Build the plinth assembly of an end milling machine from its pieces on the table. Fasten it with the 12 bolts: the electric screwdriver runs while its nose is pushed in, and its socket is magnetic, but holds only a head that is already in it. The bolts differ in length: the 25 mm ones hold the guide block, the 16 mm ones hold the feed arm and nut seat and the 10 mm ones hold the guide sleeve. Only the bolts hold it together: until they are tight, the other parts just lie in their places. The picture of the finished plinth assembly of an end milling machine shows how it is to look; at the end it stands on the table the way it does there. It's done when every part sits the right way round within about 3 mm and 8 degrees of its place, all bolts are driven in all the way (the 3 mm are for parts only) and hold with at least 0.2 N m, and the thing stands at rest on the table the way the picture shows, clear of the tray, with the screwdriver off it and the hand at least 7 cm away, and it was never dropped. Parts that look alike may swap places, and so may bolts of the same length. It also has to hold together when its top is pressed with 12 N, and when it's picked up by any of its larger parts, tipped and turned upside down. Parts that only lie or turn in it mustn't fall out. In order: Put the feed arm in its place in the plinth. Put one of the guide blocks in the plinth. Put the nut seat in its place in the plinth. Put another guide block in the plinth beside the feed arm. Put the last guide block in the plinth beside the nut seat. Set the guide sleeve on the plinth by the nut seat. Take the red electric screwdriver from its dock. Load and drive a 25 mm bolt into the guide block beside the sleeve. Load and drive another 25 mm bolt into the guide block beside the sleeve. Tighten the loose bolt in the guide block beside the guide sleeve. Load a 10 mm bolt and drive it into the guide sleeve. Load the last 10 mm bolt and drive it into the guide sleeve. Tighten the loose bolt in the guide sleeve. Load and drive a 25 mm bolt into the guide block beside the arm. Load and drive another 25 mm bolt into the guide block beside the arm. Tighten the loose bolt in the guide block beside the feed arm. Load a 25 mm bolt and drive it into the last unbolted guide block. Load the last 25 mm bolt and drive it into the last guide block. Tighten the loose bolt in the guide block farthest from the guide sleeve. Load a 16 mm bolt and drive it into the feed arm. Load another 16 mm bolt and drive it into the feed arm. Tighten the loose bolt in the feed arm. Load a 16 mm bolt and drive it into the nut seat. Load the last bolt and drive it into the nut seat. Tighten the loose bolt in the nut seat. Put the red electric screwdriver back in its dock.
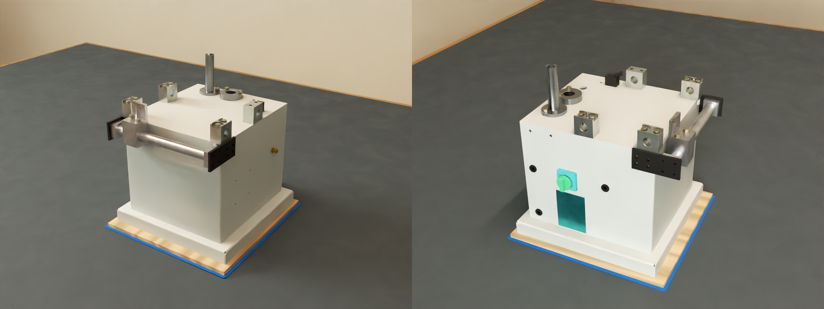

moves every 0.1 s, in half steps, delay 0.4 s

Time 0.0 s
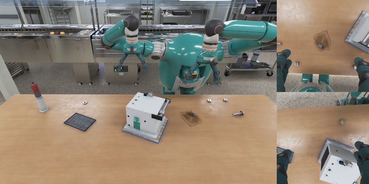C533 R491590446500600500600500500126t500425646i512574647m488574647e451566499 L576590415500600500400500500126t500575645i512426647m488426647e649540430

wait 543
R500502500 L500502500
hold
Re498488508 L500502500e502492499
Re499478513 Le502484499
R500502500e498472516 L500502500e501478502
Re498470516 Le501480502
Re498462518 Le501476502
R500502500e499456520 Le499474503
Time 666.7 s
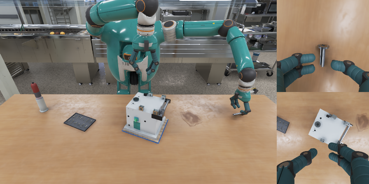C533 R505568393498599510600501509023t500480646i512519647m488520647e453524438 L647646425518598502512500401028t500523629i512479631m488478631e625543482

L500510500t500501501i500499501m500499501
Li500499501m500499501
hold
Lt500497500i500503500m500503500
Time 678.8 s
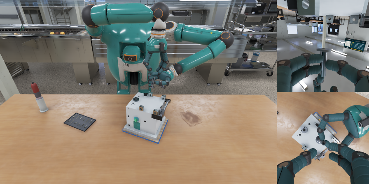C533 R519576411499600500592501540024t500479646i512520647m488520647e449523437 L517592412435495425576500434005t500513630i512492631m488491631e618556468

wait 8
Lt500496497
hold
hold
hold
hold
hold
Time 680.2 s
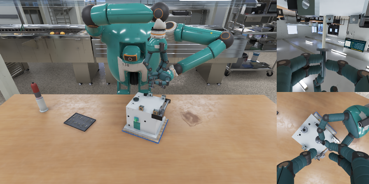C533 R519576411499600500592501540024t500479646i512520647m488520647e449523437 L517592412435495425576500434005t500513630i512492631m488490631e618556468

hold
hold
Li500501499
hold
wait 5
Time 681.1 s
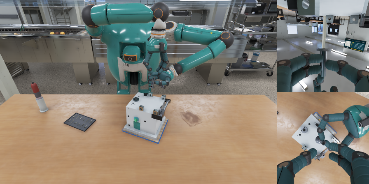C533 R519576411499600500592501540024t500479646i512520647m488520647e449523437 L517592412435495425576500434005t500513629i512492630m488490631e618556468

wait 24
Li500500501
hold
hold
hold
Li500501499
hold
hold
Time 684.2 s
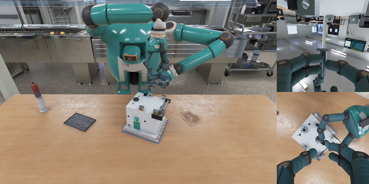C533 R519576411499600500592501540024t500479646i512520647m488520647e449523437 L517592412435495425576500434005t500513629i512492631m488490631e618556468

hold
hold
hold
hold
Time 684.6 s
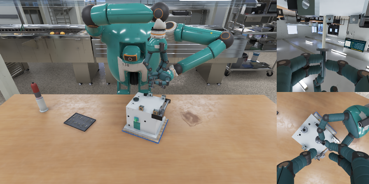C533 R519576411499600500592501540024t500479646i512520647m488520647e449523437 L517592412435495425576500434005t500513629i512492631m488490631e618556468

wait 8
R501498497 L499500498
R499496496 L499498496502500499500
R498494489 L498496489504500495500
R495494482501500497500 L499494484507500493500
R494492477 L498492479509500492500t500496498
R493492476502500499500 L497492478511500491500
R496492476502500499500 L497490478512500489500
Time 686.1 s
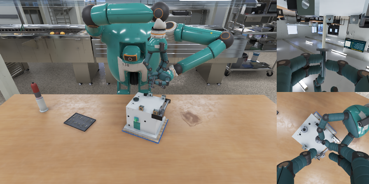C533 R519576411499600500592501540024t500479646i512520647m488520647e449523437 L517592412434495425575500434005t500513629i512492631m488490631e618556467

R496492476502500499500 L497490478512500489500
R494492477502500499500 L497490478511500491500
R492492477502500499500 L496490476511500491500
R493492476502500499500 L494490477511500491500
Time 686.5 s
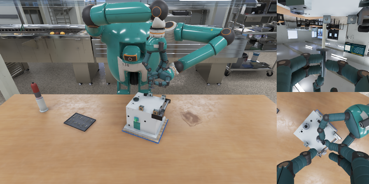C533 R517574406500600501592499540024t500479646i512520647m488520647e450524437 L516590407434506425575500434005t500513629i512492631m488490631e617549467

R496490476501500497500 L496492479511500491500
R497492481 L496494483509500492500e486466490
R497494485500500500500 L498494489506500494500
R499498491 L498496494
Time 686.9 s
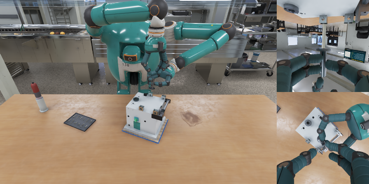C533 R516572401501600502592498540024t500479646i512520647m488520647e452524437 L515589402435516426575500434005t500513629i512492631m488490631e616543465

L501502497502498499500
hold
L498498501500500500500
hold
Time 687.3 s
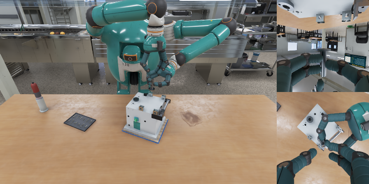C533 R516570397502600503592497540024t500479646i512520647m488520647e454524438 L515587399436523427575499434005t500513629i512492631m488490631e614538464

hold
hold
hold
hold
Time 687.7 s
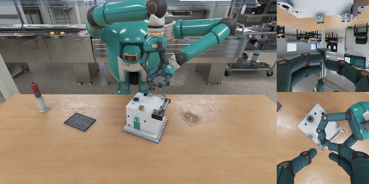C533 R516570397502600503592497540024t500479646i512520647m488520647e454524438 L515587399437524426576499435005t500513629i512492631m488490631e614538464

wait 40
R500502500t500502499i500498499m500499500
R498508501t500501500i500499500
R497516502i500499500
R497526502501502502500t500503499i500497499m500498499
R499532503t500504499i500496499m500497499
R501530502t500504499
R500522500
R500514500t500502500i500498500m500498500
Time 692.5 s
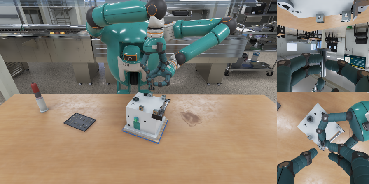C533 R515573397502600503592497540022t500480645i512519647m488519646e453526437 L515587399437524426576499435005t500513629i512492631m488490631e614538464

R500506500
R500502500t500502500i500498500m500498500
Rt500498501i500502501m500501501
Rt500503501i500497501m500497501
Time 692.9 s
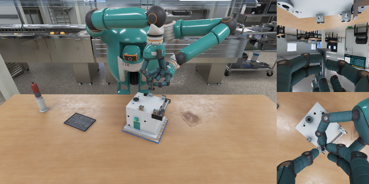C533 R515579398501600503592497539015t500484644i512515646m488516646e452528436 L515587399437524426576499435005t500513629i512492631m488490631e614538464

Ri500496501
Rt500504500i500495500m500496500
Rt500505500i500494500m500495500
Rt500501500i500494500m500495500
Ri500499499m500495500
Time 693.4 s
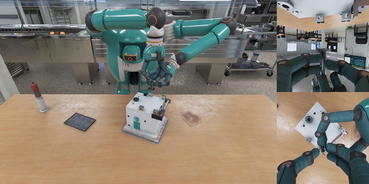C533 R515579398501600503592497539012t500485645i512514647m488514647e452528436 L515587399437524426576499435005t500513629i512492631m488490631e614538464

Rt500499500m500495500
Rt500504498i500495498m500499499
Rt500507497i500493498m500498498
Rm500499499
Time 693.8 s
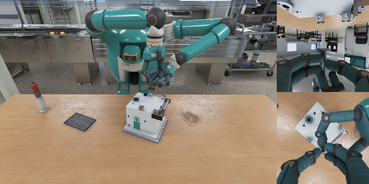C533 R515579397501600503592497539005t500488646i512510648m488509647e452528436 L515587399437524426576499435005t500513629i512492631m488490631e614538464

Rt500505498
hold
Rt500504499
hold
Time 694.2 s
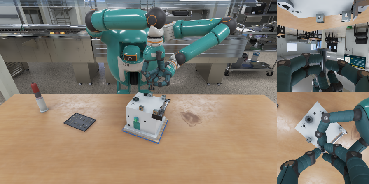C533 R515579397501600503592497539002t500489645i512510647m488506645e452528436 L515587399437524426576499435005t500513630i512492631m488490631e614538464

hold
Lm500504498
Lt500499499m500501499
Lt500501500i500499500m500499500
Lt500502500i500498500m500498500
Lt500504500i500496500m500496500
Lt500507500i500491500m500493500
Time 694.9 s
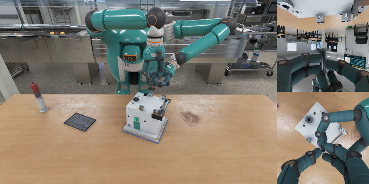C533 R515579397501600503592497539002t500489646i512510647m488505646e452528436 L515587399437524426576499435005t500513630i512492631m488490631e614538464

Lt500508500i500489500m500490500
hold
Lm500495500
Lt500501500
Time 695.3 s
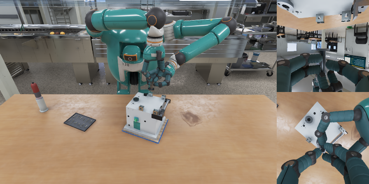C533 R515579397501600503592497539001t500489645i512510647m488505646e452528436 L515587399437524426576499435010t500515629i512490631m488488631e614538464

Li500499500
hold
hold
hold
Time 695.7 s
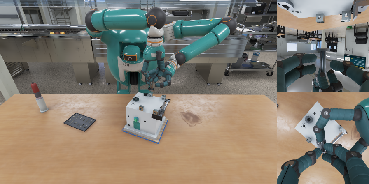C533 R515579397501600503592497539001t500489645i512510647m488505646e452528436 L515587399437524426576499435026t500522629i512480631m488479631e614538464

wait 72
L504500502e498492501
L508498509
L514494517e508484516
R502498499 L521492524e512478525
R500494500 L532488527498504504500e523484542
R498488501500502500500 L541484525495508511500
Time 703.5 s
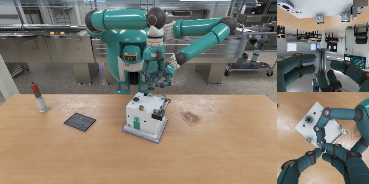C533 R515579397501600503592497539001t500489645i512510647m488505646e452528436 L515587399437524426576499435026t500522629i512479631m488479631e614536464

R487500502500506500500 L550488517493510514500
R474502505499508498500 L557480505489510517500
R461522507501510497500 L559490502490510514500e531520564
R445536508502516496500e424508491 L562498502497504502500
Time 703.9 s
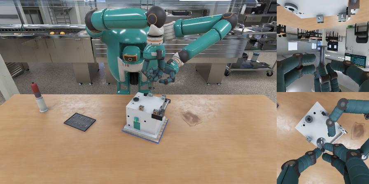C533 R515579397502600503592497539001t500489645i512510647m488505646e452528436 L521585404435522427574500433026t500522629i512479631m488479631e617533470

R428548512503522493500 L566506502506494491500e516488559
R427542513500522493500 L554502498509488484500
R431572512505520497500 L533526502514488481500
R456550503502514496500 L513506498507492488500
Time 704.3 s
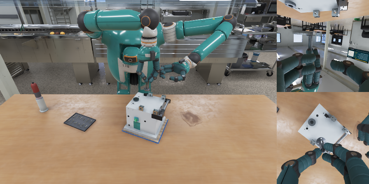C533 R509582398503600503594496533001t500489645i512510647m488505646e444529434 L533583406428511431570503428026t500522629i512479631m488479631e625537484

R478544500
R493536500502502499500
R498524501
R498514501
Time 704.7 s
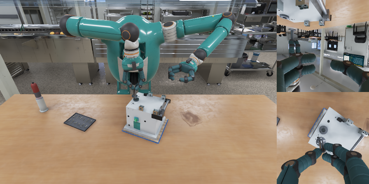C533 R494593401508600503598492517001t500489645i512510647m488505646e425533433 L543585406436523427575500434026t500522629i512479631m488479631e627535494

L500500500
hold
hold
hold
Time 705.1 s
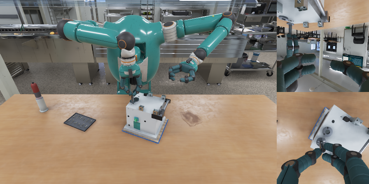C533 R493600401509600504598491516001t500489645i512510647m488505646e421537432 L543585406436524427576500434026t500522629i512479631m488479631e627534494

hold
hold
hold
hold
hold
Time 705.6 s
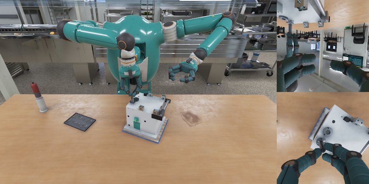C533 R493600401509600504598491516001t500489645i512510647m488505646e421537432 L543585406436524427576500434026t500522629i512479631m488479631e627534494

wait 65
R502500499
R503502501498498501500
R503504501497496499500
R503504501499494498500
R503504501
R503504501500498500500
R500506500
R500506500
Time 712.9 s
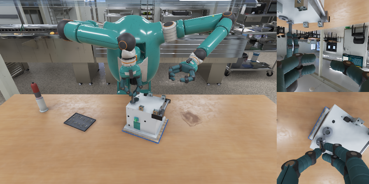C533 R493600401509600503598491518001t500489645i512510647m488505646e421537432 L543585406436524427576500434026t500522629i512479631m488479631e627534494

R500504500
hold
hold
hold
